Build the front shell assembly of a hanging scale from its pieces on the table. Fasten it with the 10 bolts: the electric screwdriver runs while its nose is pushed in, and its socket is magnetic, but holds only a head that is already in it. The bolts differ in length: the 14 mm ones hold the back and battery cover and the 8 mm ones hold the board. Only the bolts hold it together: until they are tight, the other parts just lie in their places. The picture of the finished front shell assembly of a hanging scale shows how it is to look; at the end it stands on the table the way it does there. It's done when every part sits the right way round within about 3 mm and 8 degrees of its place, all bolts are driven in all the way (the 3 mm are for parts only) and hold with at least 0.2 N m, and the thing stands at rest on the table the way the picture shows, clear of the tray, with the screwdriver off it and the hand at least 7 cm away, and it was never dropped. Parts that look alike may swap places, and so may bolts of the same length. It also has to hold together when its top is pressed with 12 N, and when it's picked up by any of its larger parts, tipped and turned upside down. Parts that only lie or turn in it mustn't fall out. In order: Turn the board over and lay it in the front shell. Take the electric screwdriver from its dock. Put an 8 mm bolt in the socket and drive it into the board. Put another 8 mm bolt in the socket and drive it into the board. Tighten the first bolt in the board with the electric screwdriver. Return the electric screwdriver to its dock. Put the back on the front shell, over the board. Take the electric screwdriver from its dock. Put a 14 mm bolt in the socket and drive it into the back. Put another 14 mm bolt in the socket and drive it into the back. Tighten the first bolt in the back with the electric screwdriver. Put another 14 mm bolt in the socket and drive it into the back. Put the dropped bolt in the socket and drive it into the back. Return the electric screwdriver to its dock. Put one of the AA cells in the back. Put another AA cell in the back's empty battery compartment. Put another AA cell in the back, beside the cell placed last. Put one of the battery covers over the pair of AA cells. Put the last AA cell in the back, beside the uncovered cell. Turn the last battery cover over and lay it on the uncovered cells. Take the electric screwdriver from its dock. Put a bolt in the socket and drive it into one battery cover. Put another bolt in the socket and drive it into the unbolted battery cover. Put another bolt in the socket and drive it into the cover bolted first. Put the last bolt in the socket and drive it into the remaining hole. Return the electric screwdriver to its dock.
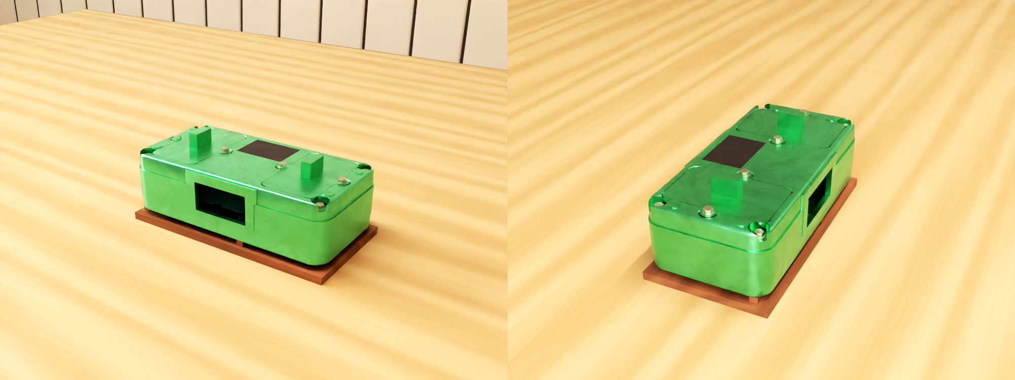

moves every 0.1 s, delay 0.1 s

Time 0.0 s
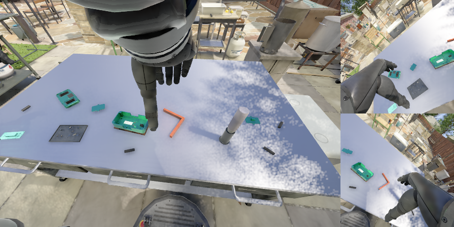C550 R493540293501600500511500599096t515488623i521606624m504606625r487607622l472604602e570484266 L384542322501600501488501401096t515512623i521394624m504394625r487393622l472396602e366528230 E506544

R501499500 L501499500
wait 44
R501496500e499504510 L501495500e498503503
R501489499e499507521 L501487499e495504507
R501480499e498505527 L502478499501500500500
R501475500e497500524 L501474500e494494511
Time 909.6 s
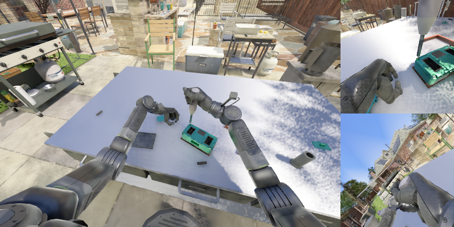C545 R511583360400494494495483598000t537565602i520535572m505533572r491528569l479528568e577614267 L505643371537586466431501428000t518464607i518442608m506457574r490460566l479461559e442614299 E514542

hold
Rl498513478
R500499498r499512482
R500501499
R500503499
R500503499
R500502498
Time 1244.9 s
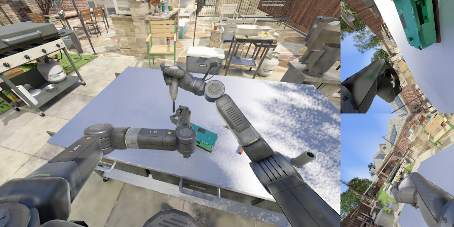C545 R488558363401490487487498599000t537565602i519534574m505533574r491528570l479527569e573596283 L503611359440531574421492439000t518460606i519447608m507457572r490459564l479461558e436595314 E514541

hold
hold
hold
Lt500501500
hold
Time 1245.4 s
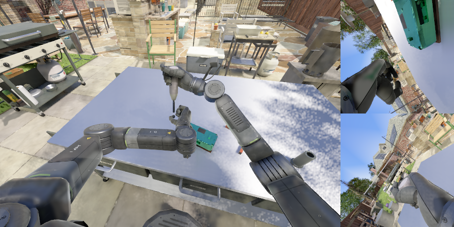C545 R488558363401490487487498599000t537565602i519534574m505533574r491528570l479527569e573596283 L503611359440531574421492439002t518465606i518441608m506457574r490459566l479461560e436595314 E514541

hold
hold
Rl501512476
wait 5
Rl500512477
hold
R500496499 L501501497
R500493499 L502503495
R500489499t497509495 L504500487
R500487500m500509479 L506493478500499500500t500499500
R499484502l499511477 L495493477498497495500
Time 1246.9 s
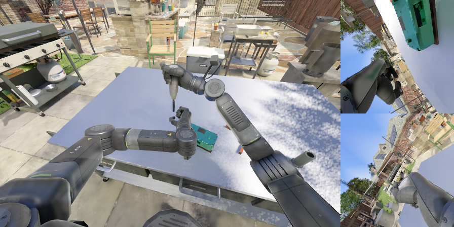C545 R488557363401490487487498599000t537565602i519534574m505533574r491528571l479527569e574595284 L504612358440531574421492439002t518466606i518441608m506457574r490459566l479461560e437596313 E514541

R497483505 L478498484494494490500
R495481509 L464505493491491484500e468506490
R493479512m499509479 L460510499489489480500
R501480509 L459512502488488479500
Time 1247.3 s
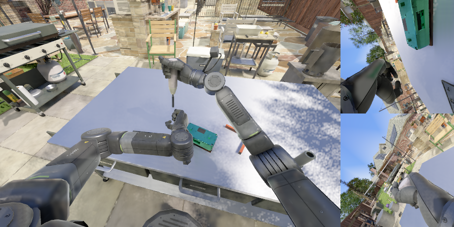C545 R487550366401490486487498599000t537565602i519534574m506533574r491528570l479527569e572591287 L497612351439543567425497434001t518465606i518441608m506457574r490459566l479461560e431599311 E514541

R513482505 L459513503488488479500
R526486499e516492500 L460513503488488478500
R533489495501500499500 L460514503488488478500
R537491494l500512477 L459514503488488479500e454493476
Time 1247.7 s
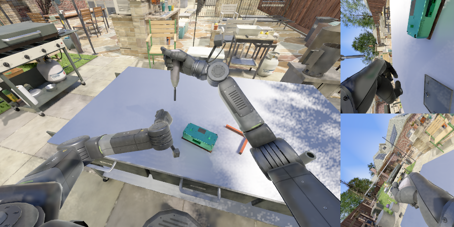C545 R491544369401490486487498599000t537565602i519534574m506533574r491528570l479527569e573586289 L481619351447570547438506422001t518465606i518441608m506457574r490459566l479461560e415601303 E514541

R537492493 L458514504488488479500
R536492493 L458514505488488479500
R535492493501499498500t496509494 L458515505488488478500
R534492493e520497493 L458515504488489478500
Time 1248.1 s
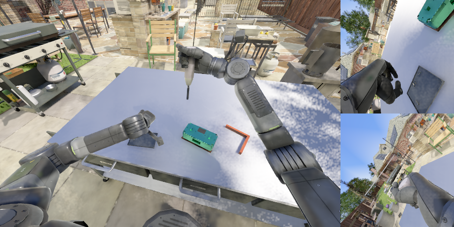C545 R505541367401490487487497599000t537565602i519534574m506533574r491528570l479527569e582587286 L465626353465590526454507412001t518465606i518441608m506457574r490459566l479461560e397597293 E514541

R532492493 L459515503489489479500
R527493494t497509494 L465512502490490482500
R522494495m498509479 L472509501492492486500
R515496496 L480506500495494490500
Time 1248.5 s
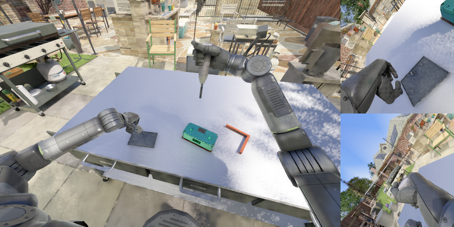C545 R516539364401491486486497599000t537565602i519534574m506533574r491528570l479527569e589586283 L451631354488599509468504405001t518465606i518441608m506457574r490459566l479461560e382589281 E514541

R510497497 L487503500497496494500
Rm499509479 L494501499498498497500
R502498498
L500499499
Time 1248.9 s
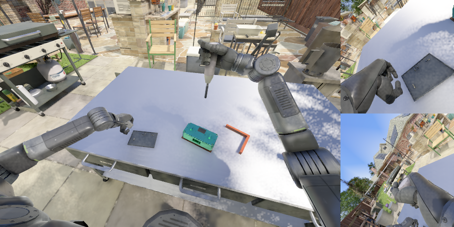C545 R522538364401491486486497599000t537565602i519534574m505533574r491528570l479527569e591586282 L444634355500600501476501403001t518465606i518441608m506457574r490459566l479461560e378584278 E514541

hold
hold
hold
hold
hold
hold
Rl500512477
hold
hold
hold
hold
Rr498514478
hold
hold
Rm500509479
hold
hold
hold
hold
hold
hold
hold
Rm499509480
hold
hold
hold
hold
hold
hold
hold
hold
hold
hold
hold
Rm498509480
hold
hold
hold
hold
hold
hold
Rm499509479
hold
hold
hold
hold
hold
hold
Rm500509480
Rr499514478
hold
hold
hold
hold
hold
hold
Rm499509480
hold
hold
hold
hold
Rr498514478
hold
hold
hold
hold
hold
hold
Rm498509480
hold
hold
hold
hold
hold
Rt498508495
Rm499509479
hold
hold
hold
hold
hold
hold
Rt497509495m500509480
hold
hold
hold
hold
hold
hold
Rt496509494m499509480
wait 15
Rt497509495m498509480
Ri502511480
hold
Rl499511477
Rt497509494
hold
Ri501511480
Rm499509480
Rl500512477
hold
hold
Rt497509494r498514477
hold
hold
hold
Rm500509480
L501499499
L505500499501502499500
L512502499501504499500
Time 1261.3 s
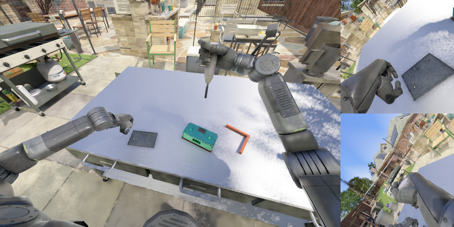C545 R522538364401491486486497599000t537565602i519534574m506533574r491528570l479527569e591586282 L444634355500600500475501403001t518465606i518441608m506457574r490459566l479461560e378584278 E514541

Rl500512477 L522505500502508499500
L531507502503511499500
L539510503504514499500
L543512504504515499500
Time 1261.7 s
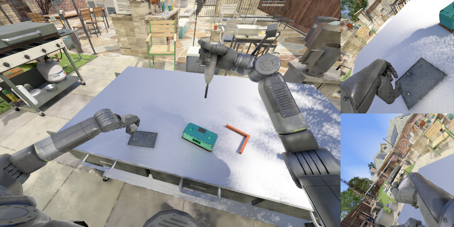C545 R522538364401491486486497599000t537565602i519534574m506533574r491528570l479527569e591586282 L453637355502600503464504407001t518465606i518441608m506457574r490459566l479461560e381589280 E514541

L541511504504514498500
L535510502503512498500e518513511
Rm499509480 L523508501503509499500
Rr498514478 L512506500
